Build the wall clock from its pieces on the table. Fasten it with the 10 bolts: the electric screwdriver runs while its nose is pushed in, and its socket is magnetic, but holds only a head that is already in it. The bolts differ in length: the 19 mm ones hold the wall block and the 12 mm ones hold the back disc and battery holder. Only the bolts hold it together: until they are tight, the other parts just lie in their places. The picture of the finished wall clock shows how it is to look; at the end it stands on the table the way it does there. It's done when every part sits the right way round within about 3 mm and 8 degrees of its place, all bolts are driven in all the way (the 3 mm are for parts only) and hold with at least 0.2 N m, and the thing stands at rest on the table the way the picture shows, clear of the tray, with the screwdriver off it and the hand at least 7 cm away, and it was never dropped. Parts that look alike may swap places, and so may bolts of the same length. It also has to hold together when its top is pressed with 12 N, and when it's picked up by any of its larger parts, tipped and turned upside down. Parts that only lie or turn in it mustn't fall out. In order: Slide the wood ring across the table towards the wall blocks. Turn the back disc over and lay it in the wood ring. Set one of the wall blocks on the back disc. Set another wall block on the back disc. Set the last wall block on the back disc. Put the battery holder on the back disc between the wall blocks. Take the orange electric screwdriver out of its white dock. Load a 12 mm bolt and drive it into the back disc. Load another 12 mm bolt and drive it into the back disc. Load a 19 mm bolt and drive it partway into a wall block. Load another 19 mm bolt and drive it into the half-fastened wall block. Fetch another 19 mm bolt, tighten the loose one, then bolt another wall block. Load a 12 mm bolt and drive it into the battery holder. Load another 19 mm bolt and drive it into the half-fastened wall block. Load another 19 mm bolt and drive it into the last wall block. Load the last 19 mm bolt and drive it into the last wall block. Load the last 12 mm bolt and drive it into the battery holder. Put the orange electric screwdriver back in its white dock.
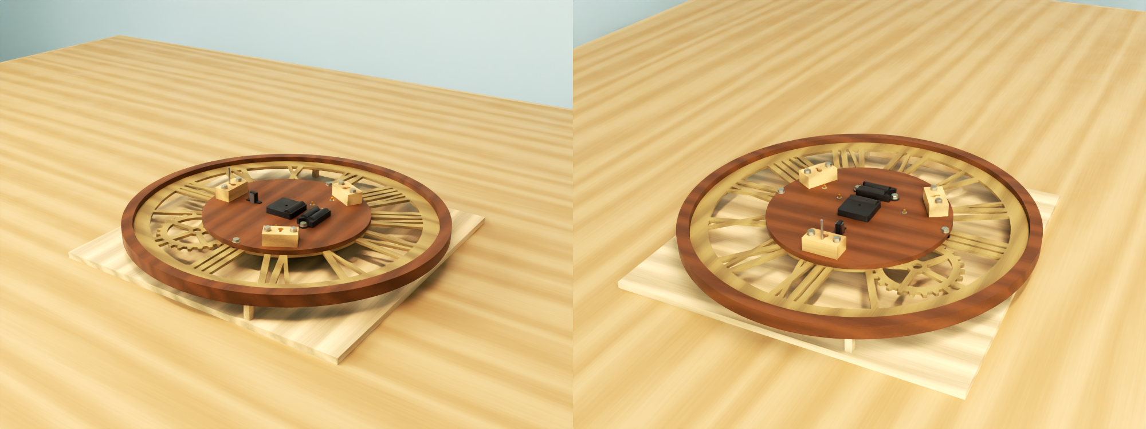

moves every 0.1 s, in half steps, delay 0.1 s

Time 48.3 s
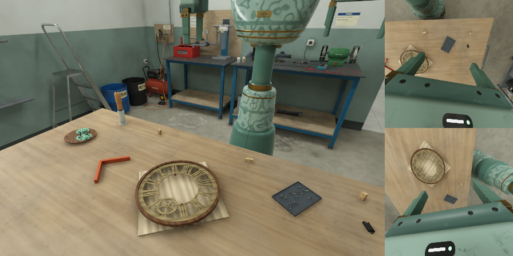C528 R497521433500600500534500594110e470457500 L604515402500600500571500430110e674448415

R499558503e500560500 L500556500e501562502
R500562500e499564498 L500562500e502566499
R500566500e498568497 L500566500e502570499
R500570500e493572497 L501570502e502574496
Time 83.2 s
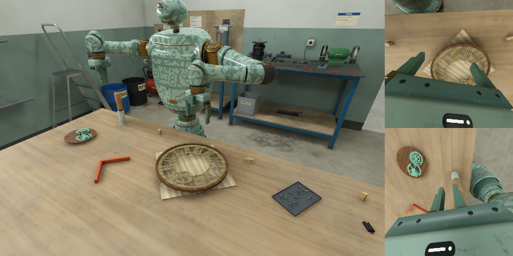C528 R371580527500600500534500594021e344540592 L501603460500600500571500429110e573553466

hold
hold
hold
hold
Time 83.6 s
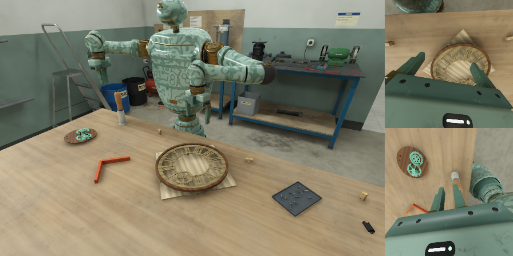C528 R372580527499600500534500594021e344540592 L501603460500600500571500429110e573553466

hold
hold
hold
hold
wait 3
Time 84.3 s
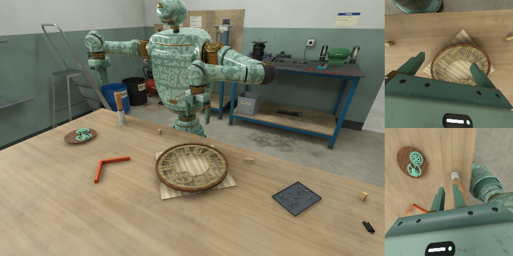C528 R372580527499600500534500594021e344540592 L501603460500600500571500429110e573553466

R499500498500502500540
R494506494500504500540
R485516488500508500540
R474528479498516501519
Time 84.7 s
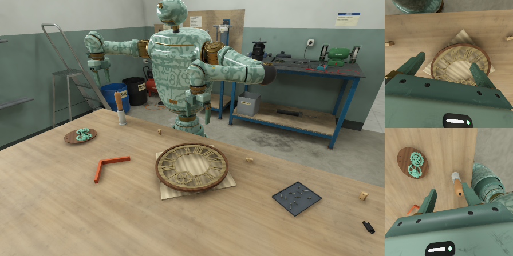C528 R371581526499600500536500593074e344540592 L501603460500600500571500429110e573553466

R466540470498522501500
R454550463498528501500
R445558457497532502500
R441560455497534502500
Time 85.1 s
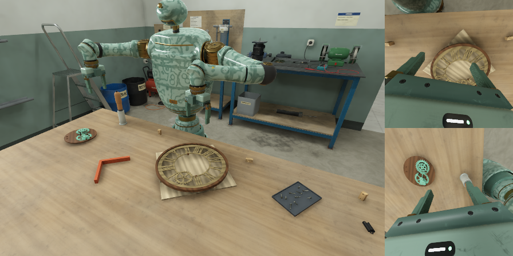C528 R362590519499600500553501585080e344544589 L501603460500600500571500429110e573553466

R442560452498534504500
R442560452498534504500
R446560455497534502500
R448558458497532502500
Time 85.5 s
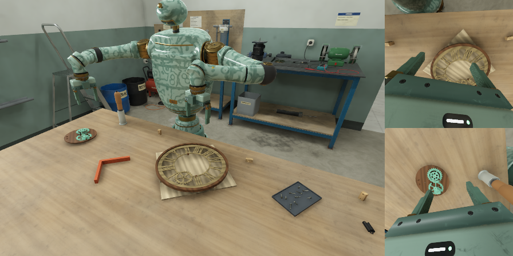C528 R348605507498600499575502566080e345551580 L501603460500600500571500429110e573553466

R453556462495530503500
R464550471495526503500
R475544481497520502500
R486534490498512501500
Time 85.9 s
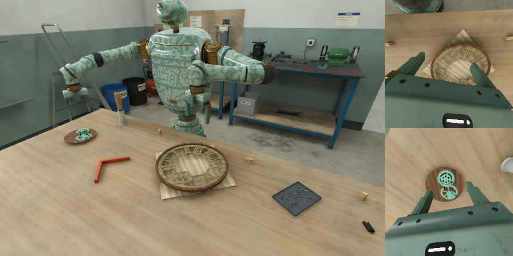C528 R340616501496600498586504551080e347557574 L501603460500600500571500429110e573553466

R496526493498506501500
R501516497
R502508499
R503502501
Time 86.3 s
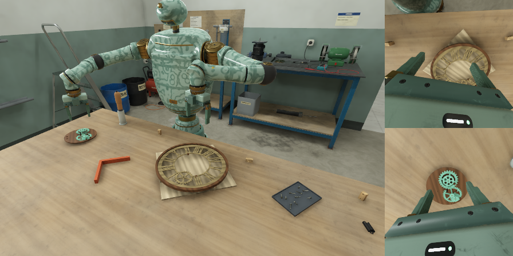C528 R339621500496600498587505548080e347559574 L501603460500600500571500429110e573553466

hold
hold
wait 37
R500502500500500500503
R499508498
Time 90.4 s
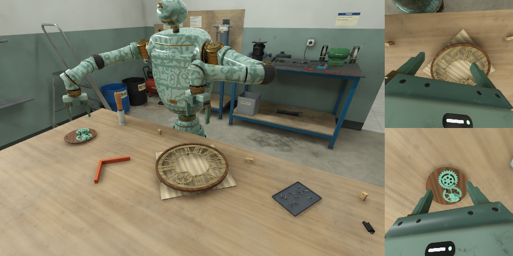C528 R339621500496600498587505549081e347559574 L501603460500600500571500429110e573553466

R499518498500500500496
R499532496
R500544493
R499550491
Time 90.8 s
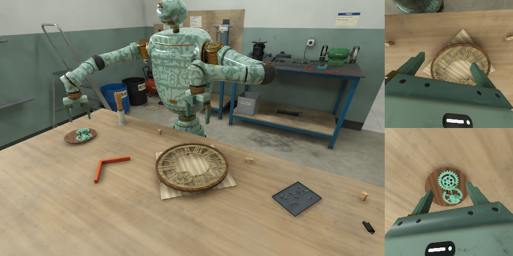C528 R339625499496600498587505549079e348561572 L501603460500600500571500429110e573553466

R498552494498498501500
R497546495
R498538497
R499526498
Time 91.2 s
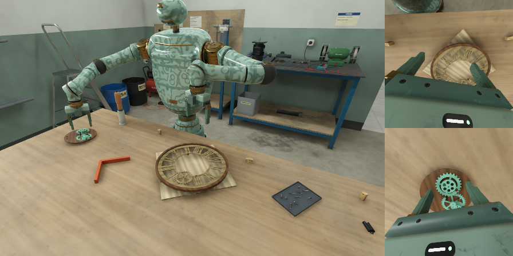C528 R339637498496600497587505549079e350567569 L501603460500600500571500429110e573553466

R499518498
R502512499
R501506502
hold
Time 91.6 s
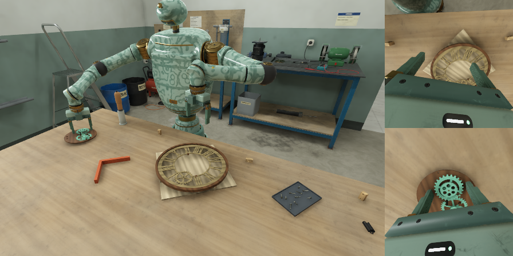C528 R338641497496600497587505549079e351568569 L501603460500600500571500429110e573553466

hold
R500500500500500500460
R500500500500500500460
R500500500500500500460
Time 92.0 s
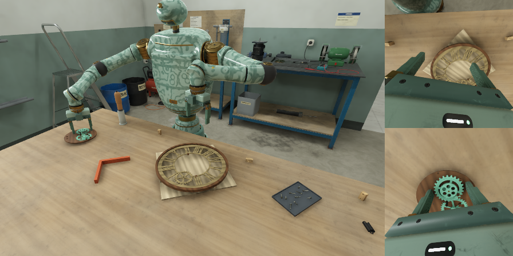C528 R338641497496600497587505549068e351568569 L501603460500600500571500429110e573553466

R501498502500500500490
R501498502500500500490
R500498500500500500490
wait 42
R501492502
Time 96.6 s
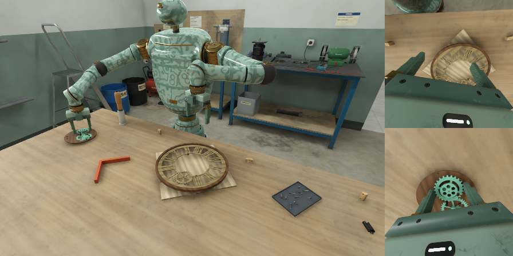C528 R338641497496600497587505549068e351568569 L501603460500600500571500429110e573553466

R503484501499498498500
R508476497496490493500
R516468494491482487500 L498500501501500502460
R527466494486472478500 L489500505503504505460
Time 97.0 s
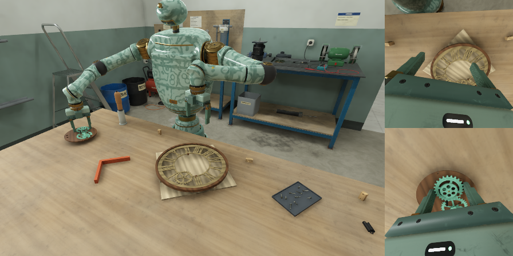C528 R340637497499600495584503554068e350567570 L501603460500600500571500429110e573553466

R542468494481464474500 L477500508505508511460
R557472491477458472500 L457502512510514522460
R563474489471458471500 L440502518514520532500
R565476490469458472500 L426500526517526539500
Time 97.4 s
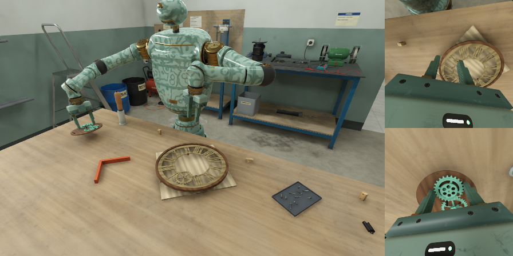C528 R350631495521596483566499575068e349567575 L494604462488599506564513424041e573555466

R565478490466458474500 L415498528517530547500
R565478490462460475500 L412498527516530549500
R564478491460462476500 L414498526513528552500
R564476491458462477500 L412496527511526553500
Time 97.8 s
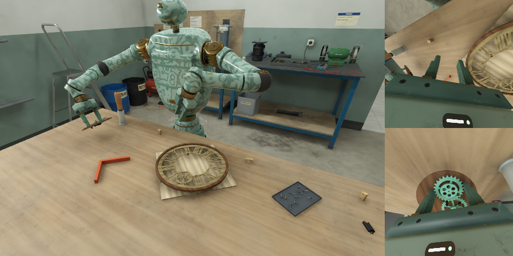C528 R366626492548581468538514592068e350572582 L474604468456586526534542416041e569564466

R564474491455464479500 L412494527509524554500
R563474489453468481500e511526517 L414494526507522558500
R561474491452470482500 L414494526506520559500
R561474491449472481500 L417492527503516558500
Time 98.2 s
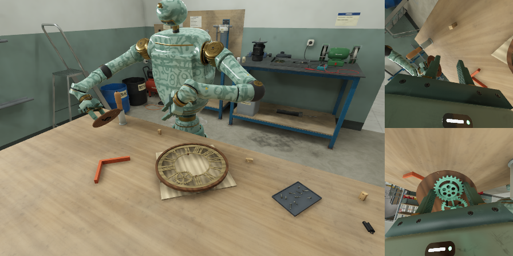C528 R380620490568560458518542589068e353578585 L456603474432561540498554416041e563577468

R560476493447476482500 L417492527503514558500
R560474493446480483500 L418492526501512559500
R560472493444482484500 L420494524500510558500
R559474494445484486500 L425492524499506556500
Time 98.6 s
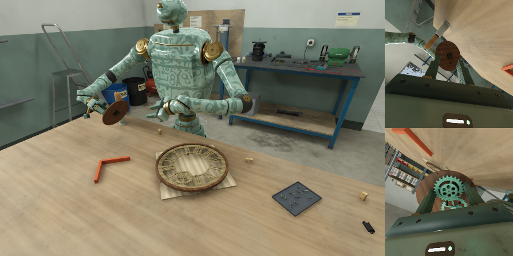C528 R393614488581532452512572568068e359589587 L438602479417528549468547418041e552594475

R558476493445488486500 L432492524498504552500
R550476493451492487500 L443492523501502540500
R544478494457494490500 L456494520500500529500
R532484498468496492500e539536493 L467498519498498516500
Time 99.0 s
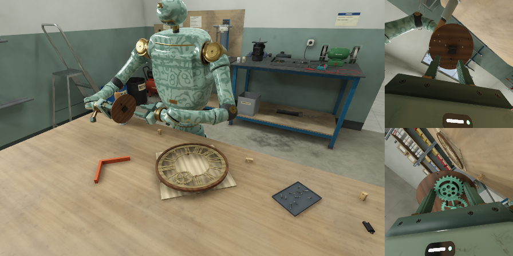C528 R403609487586509450514590541068e366597586 L427601483414504551453536419041e541605483

R519488499482498495500 L475498517499498506500
R510494501492500498500 L484500513501500502500
L490498507
hold
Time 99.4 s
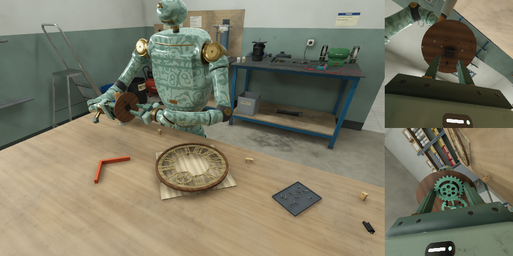C528 R406607486587500451517594530068e372602585 L422601486414499551452533419041e535608486

hold
L501500502
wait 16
L497498502
L492498506
L485500510500502500500
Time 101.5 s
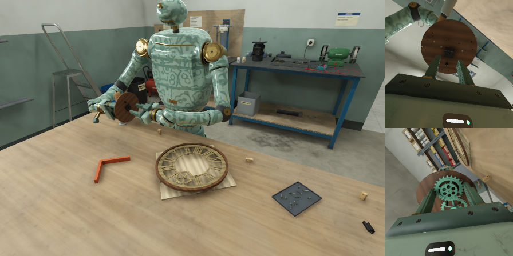C528 R406607486587500451517594530068e372602585 L421601487414499551452533419041e534609486

L478500514501504502500
L474498515
L474500512501502502500
L477500513
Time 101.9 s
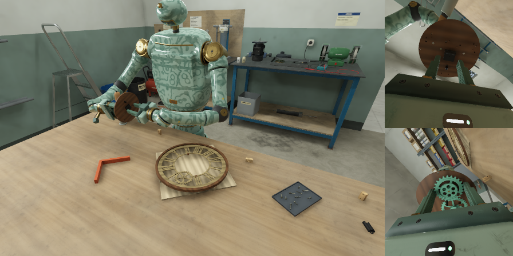C528 R406607486587500451517594530068e372602585 L416601489415498552450534420041e529609487

L480500513500502500500
L485498510
L490498507
L495498503
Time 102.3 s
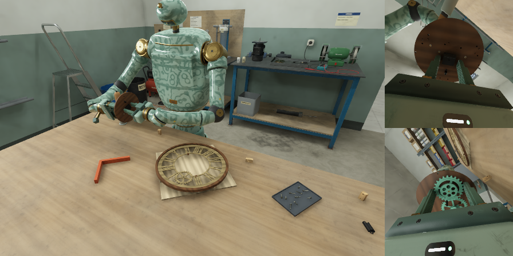C528 R406607486587500451517594530068e372602585 L412601492416498554449534421041e526609487

hold
hold
L500500500500500500460
hold
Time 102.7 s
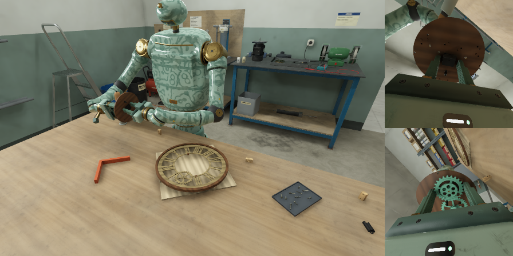C528 R406607486587500451517594530068e372602585 L411601492416498554449534421041e525609487

hold
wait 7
R501498502500500500514
R501498502500500500509
hold
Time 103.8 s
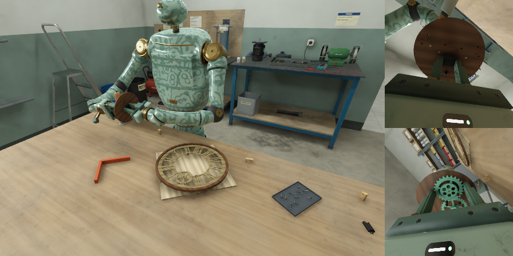C528 R406607486587500450517594530082e372602585 L411601492416498554449534421028e525609487

L501498502
R497500502e506506498
R488500508
R477500516e504502507
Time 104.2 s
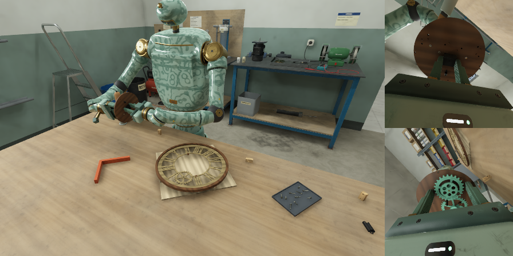C528 R406607487587500450517594530077e372603585 L411601492416498553449534421028e525609487

R464498522
R461498524
R467498519e497500509
R481498511
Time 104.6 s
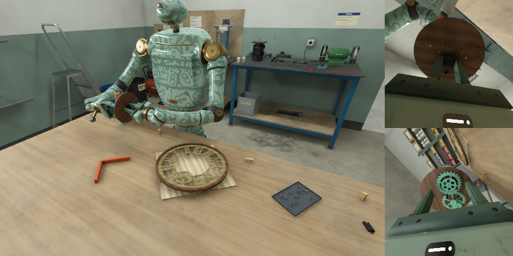C528 R398607491587501450517594530077e372602588 L411601492416498554449534421028e525609487

R493500504
hold
hold
hold
hold
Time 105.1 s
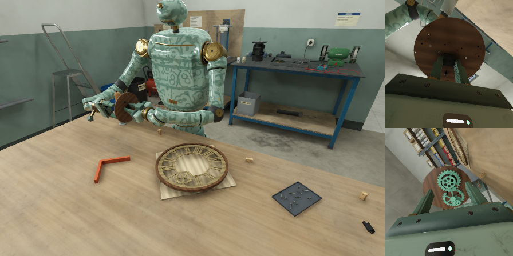C528 R396607492587500450517594530077e372602588 L411601492416498554449534421028e525609487

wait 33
L503500498
L511502491498500494500
L523506480496500486500
L542510465492500477500
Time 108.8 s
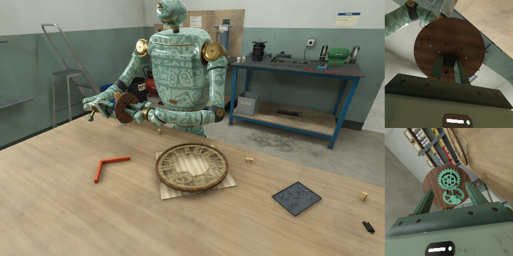C528 R396607492587500450517594530077e372602588 L414602489415503553451535420028e528608485

L557514452491500468500
L571516441489498462500
L579516435488498460500
L583516433487498458500
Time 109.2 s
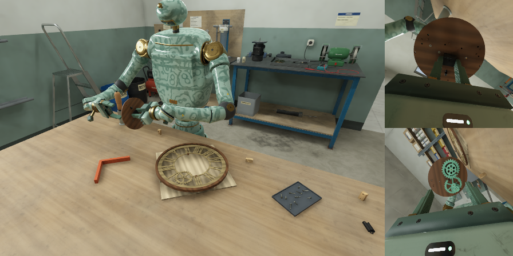C528 R396607492587500450517594530077e372602588 L426605479418526551461539417028e537600476

L583514430487496456500
L583514430487494456500
L584512432486494457500
L583512430484494458500
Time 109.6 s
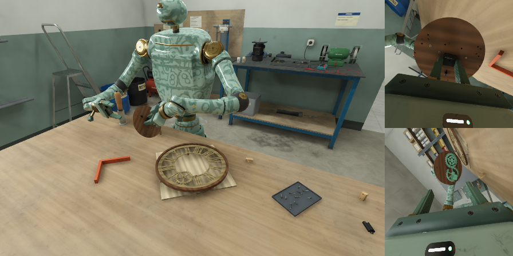C528 R396607492587500450517594530077e372602588 L444608464430556544477541412028e549585466

L582512428484494458500
L584510427484492458500
L583508426483490456500
L584512427483490456500
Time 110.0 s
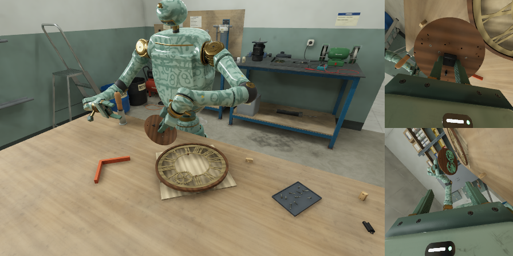C528 R396607492587500450517594530077e372603588 L462610448448579532495535406028e555573461

L584516427482490459500
L583522430481490460500
L581528434479490458500
L576532437479490461500
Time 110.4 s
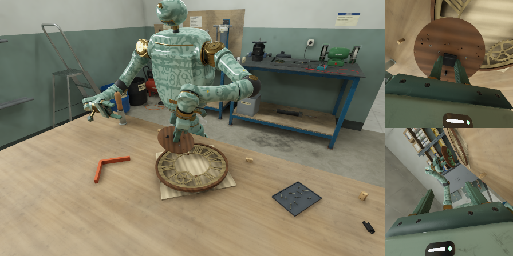C528 R397607492587500450517594530077e372602588 L482615431477596515513518403028e557564459

L564532445479490466500
L550536459483492471500
L534536475488494479500
L517534486494496487500
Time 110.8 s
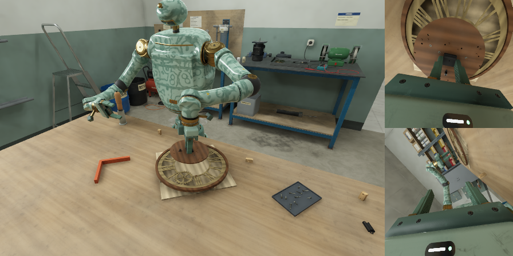C528 R396607492587500450517594530077e372602588 L493622422497600502522503402028e556564459

L506528494496498493500
L500520500
L499512503
hold
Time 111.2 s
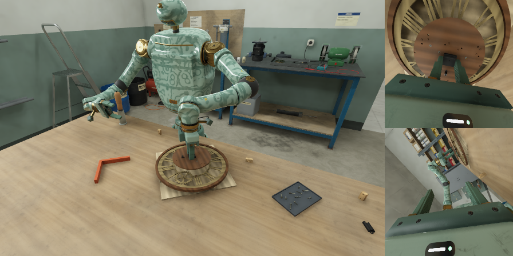C528 R396607492587500450517594530077e372602588 L493627421500600500523500403028e555566459

hold
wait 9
L501502502
L501508502
L500514500
